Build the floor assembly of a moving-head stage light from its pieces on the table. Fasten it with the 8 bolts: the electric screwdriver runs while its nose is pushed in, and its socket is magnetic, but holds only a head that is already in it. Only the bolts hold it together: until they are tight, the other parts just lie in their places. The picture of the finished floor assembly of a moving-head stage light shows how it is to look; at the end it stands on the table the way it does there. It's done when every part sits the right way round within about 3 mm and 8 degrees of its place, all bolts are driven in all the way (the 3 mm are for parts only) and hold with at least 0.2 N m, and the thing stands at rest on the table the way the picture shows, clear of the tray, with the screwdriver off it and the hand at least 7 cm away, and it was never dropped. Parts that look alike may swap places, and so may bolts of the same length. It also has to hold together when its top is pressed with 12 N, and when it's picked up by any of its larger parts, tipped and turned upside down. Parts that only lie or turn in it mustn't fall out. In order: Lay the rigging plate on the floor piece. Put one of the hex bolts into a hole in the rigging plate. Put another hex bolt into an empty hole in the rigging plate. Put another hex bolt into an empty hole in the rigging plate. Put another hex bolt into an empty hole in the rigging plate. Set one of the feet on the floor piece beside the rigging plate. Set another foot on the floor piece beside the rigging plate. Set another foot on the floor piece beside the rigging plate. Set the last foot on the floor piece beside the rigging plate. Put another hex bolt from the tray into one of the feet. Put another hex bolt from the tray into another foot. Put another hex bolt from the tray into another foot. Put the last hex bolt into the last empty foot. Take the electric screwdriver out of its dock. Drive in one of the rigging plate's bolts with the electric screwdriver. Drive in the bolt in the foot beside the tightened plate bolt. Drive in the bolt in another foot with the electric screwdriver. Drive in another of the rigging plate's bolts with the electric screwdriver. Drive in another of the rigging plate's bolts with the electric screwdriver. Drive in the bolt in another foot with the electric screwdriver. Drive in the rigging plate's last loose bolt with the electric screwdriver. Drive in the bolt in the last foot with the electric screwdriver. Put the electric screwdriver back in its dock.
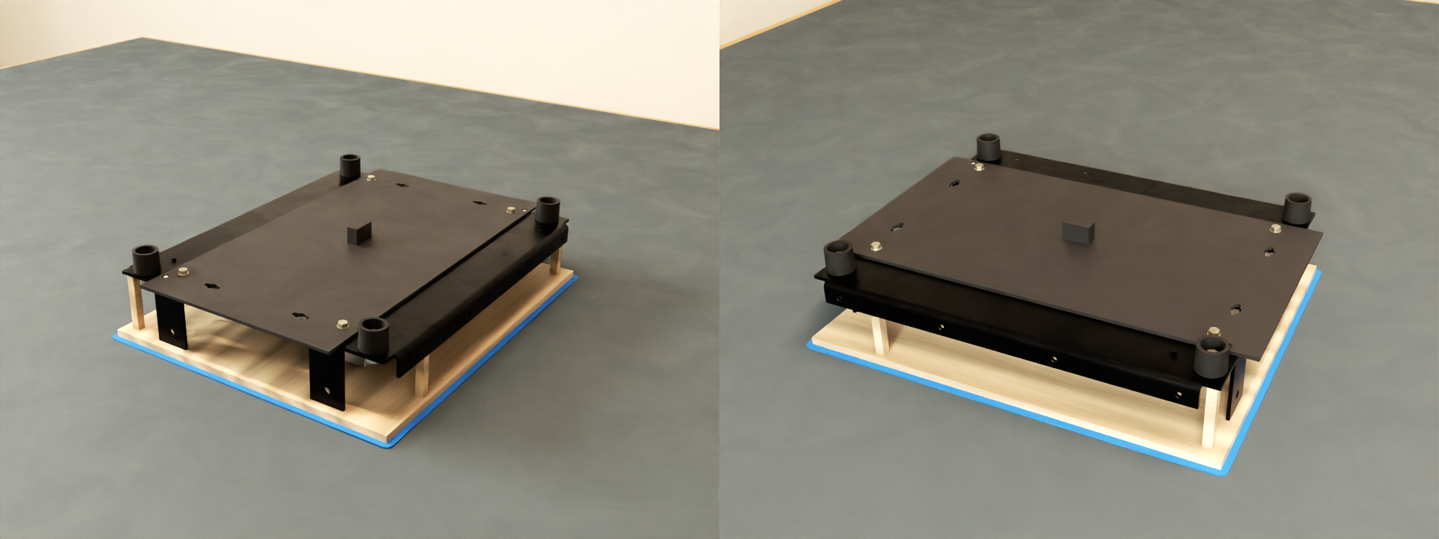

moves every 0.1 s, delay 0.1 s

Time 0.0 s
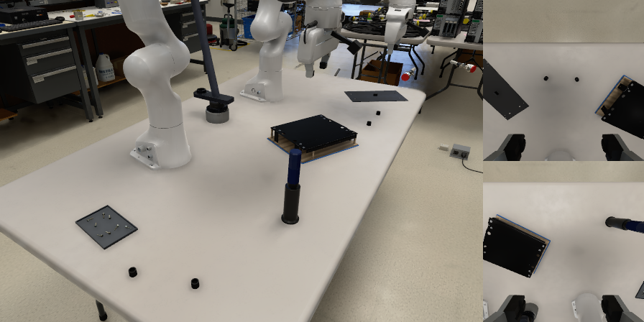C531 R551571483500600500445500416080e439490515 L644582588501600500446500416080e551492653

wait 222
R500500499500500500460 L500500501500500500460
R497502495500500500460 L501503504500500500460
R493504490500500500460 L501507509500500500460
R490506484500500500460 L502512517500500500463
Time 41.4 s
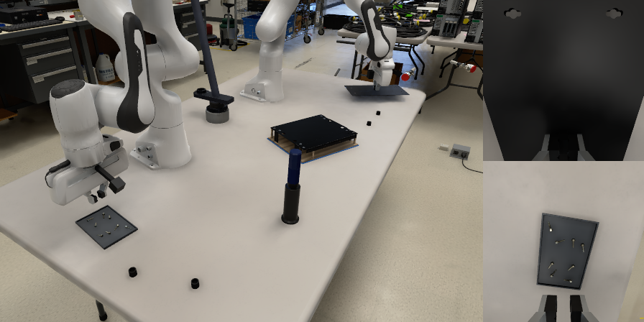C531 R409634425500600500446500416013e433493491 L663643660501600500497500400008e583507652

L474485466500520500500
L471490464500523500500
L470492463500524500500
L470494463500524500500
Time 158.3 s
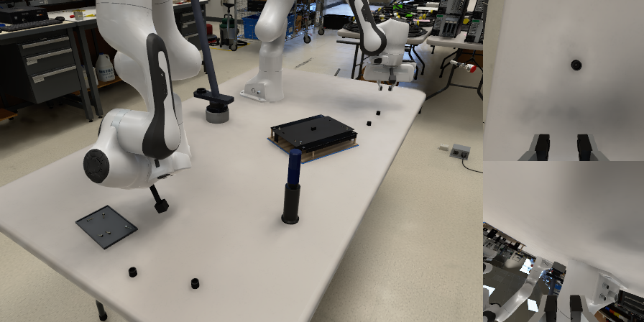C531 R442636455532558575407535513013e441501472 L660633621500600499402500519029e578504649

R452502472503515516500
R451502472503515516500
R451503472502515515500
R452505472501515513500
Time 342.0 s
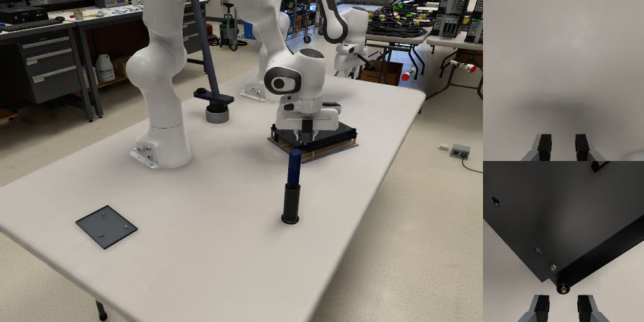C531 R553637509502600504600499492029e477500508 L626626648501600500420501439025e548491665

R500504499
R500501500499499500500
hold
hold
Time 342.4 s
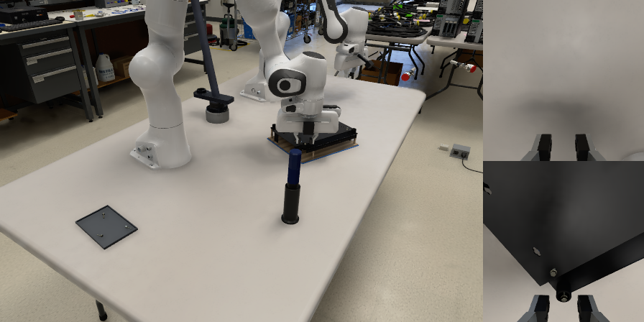C531 R553639508500600500600500495029e478501508 L626626648501600500421501439025e548491665

hold
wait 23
R500501500
R500503500
R500506500
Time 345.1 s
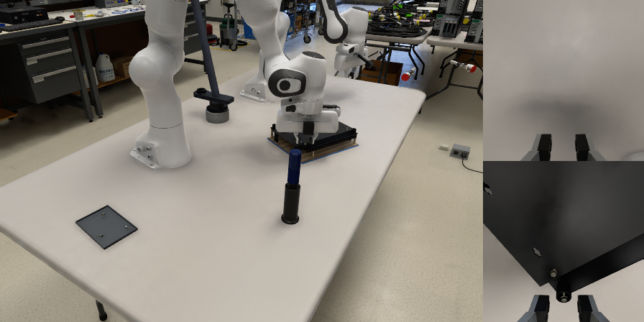C531 R553639508500600500600500495029e479501508 L626626648501600500421501439025e548491665

R500507500
R500506500
R500504500
R501503500
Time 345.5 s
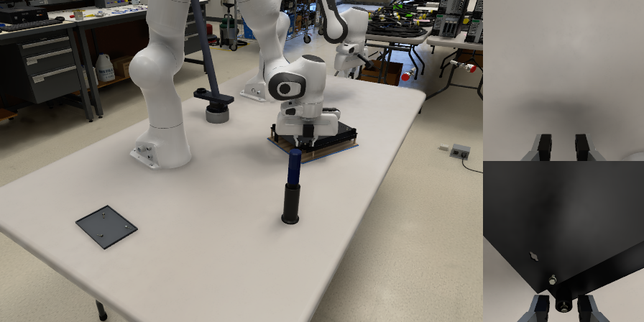C531 R553642508500600500600500495029e481502508 L626626648501600500420501439025e548491665

R501501500
hold
R500499500500500500483
hold
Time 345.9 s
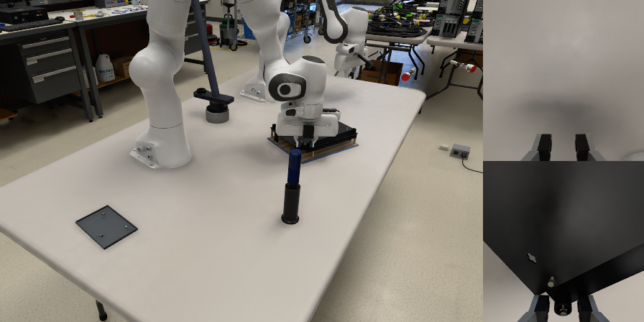C531 R553642508500600500600500495027e481503508 L626626648501600500420501439025e548491665

R500500500
hold
R500500500500500500493
hold
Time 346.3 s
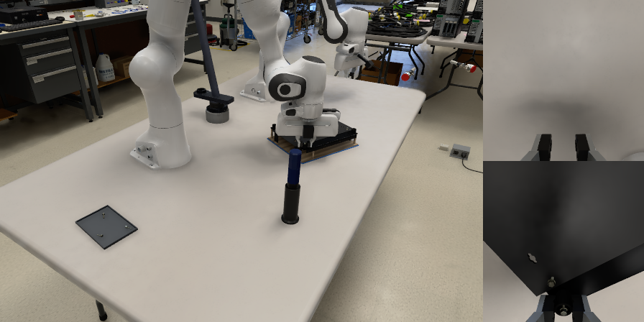C531 R553642508500600500600500495017e481503508 L626626648501600500420501439025e548491665

R500500500500500500504
hold
hold
hold
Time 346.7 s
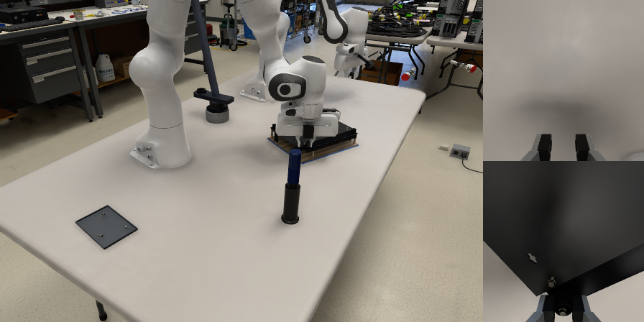C531 R553642508500600500600500495017e481503508 L626626648501600500420501439025e548491665

hold
hold
hold
hold
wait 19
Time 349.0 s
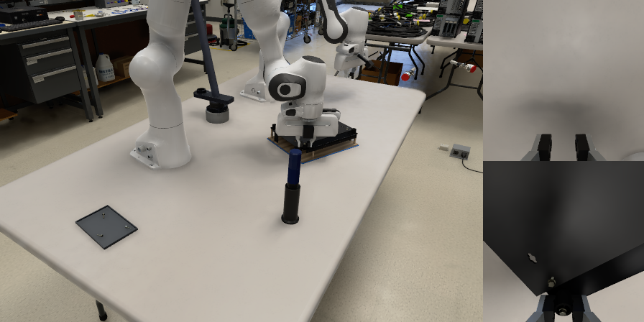C531 R553642508500600500600500495017e481503508 L626626648501600500420501439025e548491665

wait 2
R499499500
R498500499
R497500498
hold
R498500500
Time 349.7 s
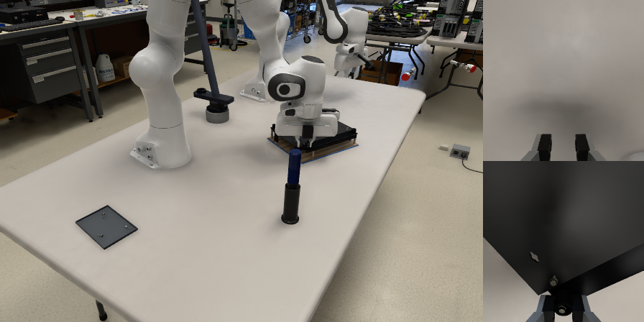C531 R552642508500600500600500495017e480502508 L626626648501600500420501439025e548491665

hold
R499500501
R501500501
R501500500
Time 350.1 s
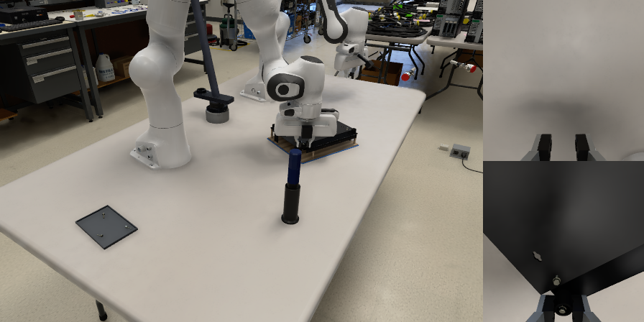C531 R552642508500600500600500495017e480502508 L626626648501600500420501439025e548491665

hold
R501501499
R501501500
hold
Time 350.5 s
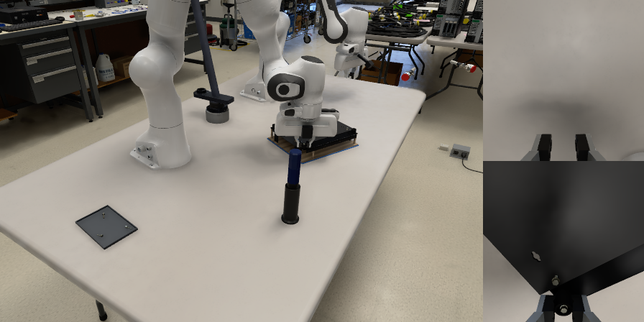C531 R552642508500600500600500495017e481502508 L626626648501600500420501439025e548491665

hold
hold
hold
hold
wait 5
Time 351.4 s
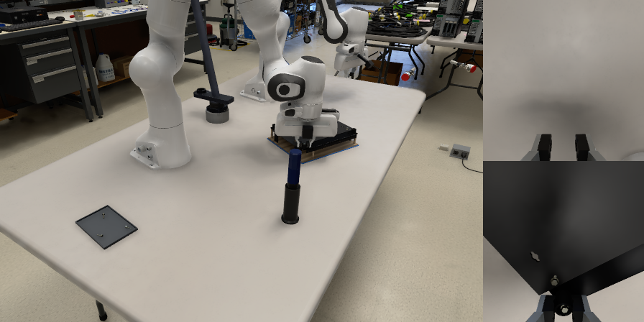C531 R552642508500600500600500495017e481502508 L626626648501600500420501439025e548491665

hold
hold
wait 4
R500500500
hold
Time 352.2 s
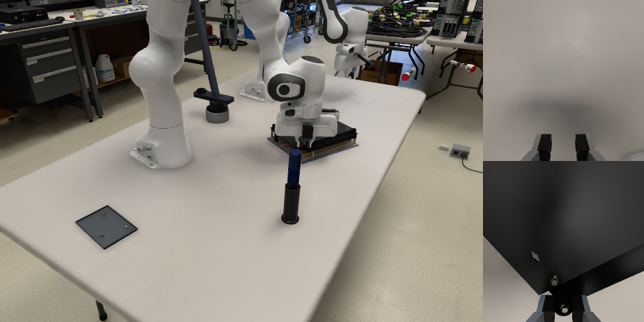C531 R552642508500600500600500495017e481502508 L626626648501600500420501439025e548491665

hold
hold
R500500501
hold
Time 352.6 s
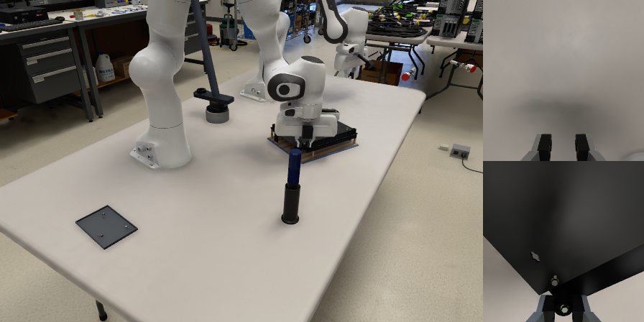C531 R552642508500600500600500495017e481502508 L626626648501600500420501439025e548491665

R500501500
hold
hold
hold
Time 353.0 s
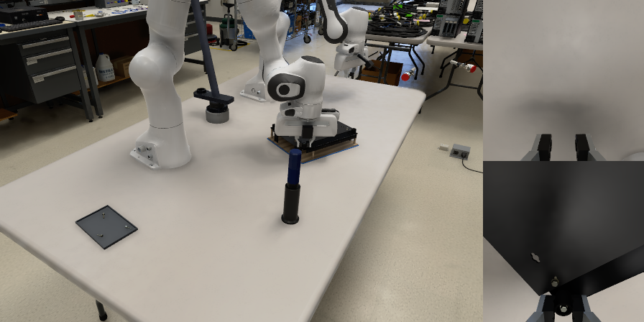C531 R552642508500600500600500495017e481502508 L626626648501600500420501439025e548491665

hold
hold
hold
hold
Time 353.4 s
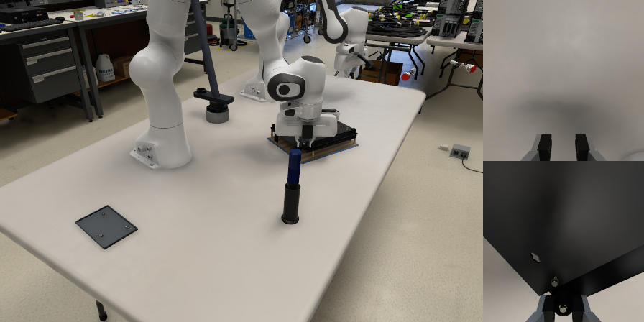C531 R552642508500600500600500495017e481502508 L626626648501600500420501439025e548491665

hold
hold
hold
hold
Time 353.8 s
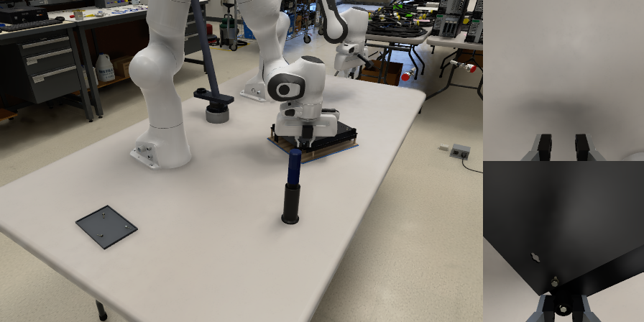C531 R552642508500600500600500495017e481502508 L626626648501600500420501439025e548491665

hold
hold
hold
hold
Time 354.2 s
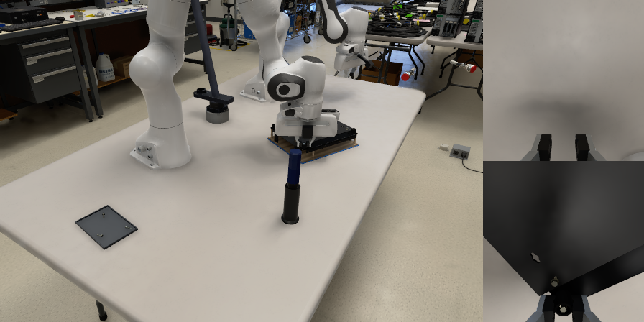C531 R552642508500600500600500495017e481502508 L626626648501600500420501439025e548491665

hold
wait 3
R500501500500500500515
R500500500500500500509
hold
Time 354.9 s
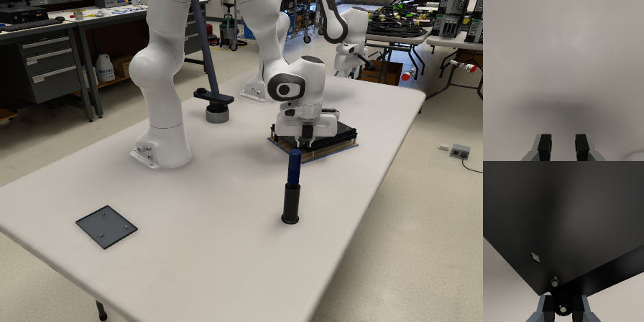C531 R552642508500600500600500495017e481502508 L626626648501600500420501439025e548491665

hold
hold
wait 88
R500497500
R500491500
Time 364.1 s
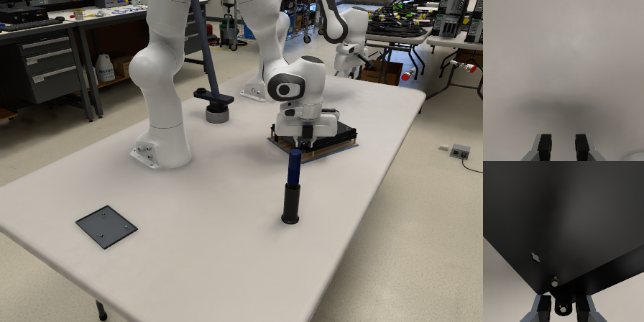C531 R552642508500600500600500495026e480502508 L626626648501600500420501439025e548491665

R497485499500501500500
R492483496
R484484489499502502488
R474489482497504504500
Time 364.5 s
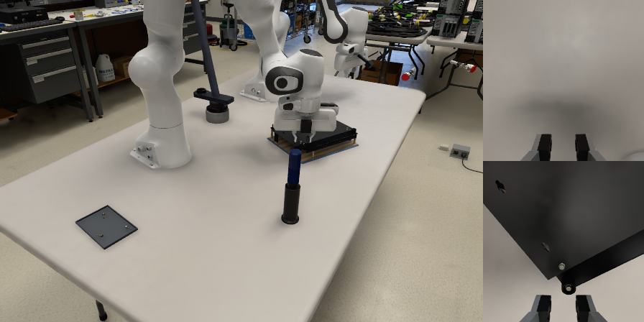C531 R549635506499600499600501494026e473498508 L626626648501600500420501439025e548491665

R464494475495507507500
R458499471493511510500
R455501469491514512500
R454502468490516514500
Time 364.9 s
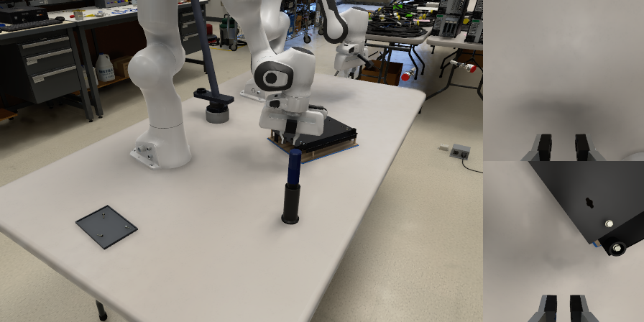C531 R532634495486599491597512479014e465495508 L626626648501600500421501439025e548491665

R454502467489517514500
R454501467489517513500
R454501468489516512500
R455501468489516511500
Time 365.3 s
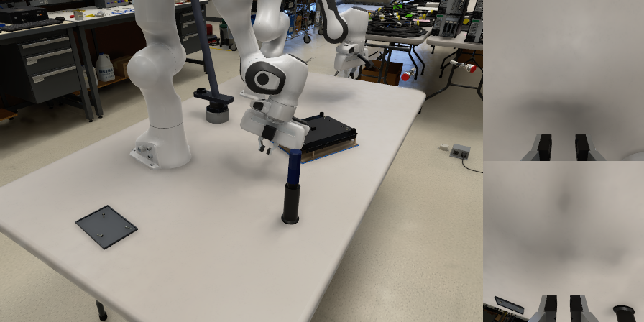C531 R513635482466592483585523453014e460493506 L626626648501600500420501439025e548491665

R454502468489516510500
R454502468489516509500
R454501468489515509500
R454500468489515508500
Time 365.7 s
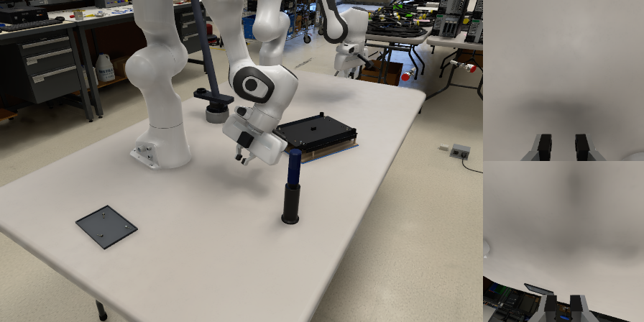C531 R493635469450584479569525432014e458493503 L626626648501600500420501439025e548491665

R454500469490515507500
R453501470490515507500
R454501470491515507500
R455501470491514506500
